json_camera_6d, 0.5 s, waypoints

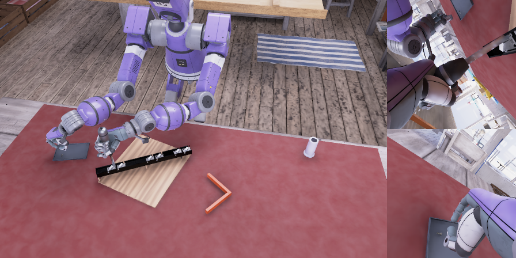R -594 88 1401, -6 71 71, -95 -27 19, 3, tips 17 34 106, 18 60 108, 6 43 74, -10 41 66. L -355 103 1184, -35 74 -57, 93 20 -31, 0, tips 36 -63 103, 20 -36 70, 6 -35 69, -9 -32 64. Base. Camera 1082, -1 -72 -70
{"right": {"position": [-0.594, 0.088, 1.401], "rotation": [-0.319, 0.657, -0.684, -0.946, -0.265, 0.186], "gripper": 0.003, "thumb": [0.017, 0.034, 0.106], "index": [0.018, 0.060, 0.108], "middle": [0.006, 0.043, 0.074], "ring": [-0.010, 0.041, 0.066]}, "left": {"position": [-0.355, 0.103, 1.184], "rotation": [0.116, 0.637, 0.762, 0.928, 0.203, -0.311], "gripper": 0.000, "thumb": [0.036, -0.063, 0.103], "index": [0.020, -0.036, 0.070], "middle": [0.006, -0.035, 0.069], "ring": [-0.009, -0.032, 0.064]}, "base": [0.000, 0.000, 0.000]}

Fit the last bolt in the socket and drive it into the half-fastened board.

{"right": {"position": [-0.594, 0.088, 1.402], "rotation": [-0.320, 0.656, -0.683, -0.946, -0.266, 0.187], "gripper": 0.003, "thumb": [0.017, 0.034, 0.106], "index": [0.018, 0.060, 0.107], "middle": [0.006, 0.044, 0.074], "ring": [-0.010, 0.040, 0.065]}, "left": {"position": [-0.356, 0.107, 1.186], "rotation": [0.116, 0.633, 0.765, 0.929, 0.204, -0.310], "gripper": 0.000, "thumb": [0.034, -0.066, 0.102], "index": [0.022, -0.044, 0.056], "middle": [0.006, -0.043, 0.058], "ring": [-0.011, -0.044, 0.054]}, "base": [0.000, 0.000, 0.000]}
